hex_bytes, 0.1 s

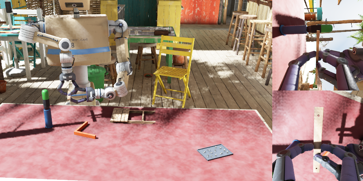R -395 676 1600, 0 100 -1, 98 0 20, 15, tips 0 -17 130, 0 15 130. L -386 669 1575, -98 0 -20, 0 -100 0, 0, tips 0 8 143, 0 -9 143. Base. Camera 828, 0 37 93, 100 0 0

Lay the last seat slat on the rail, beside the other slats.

800800800800800800C518007F080080081B7FF800800800800800800FFF800800800800800800800800800
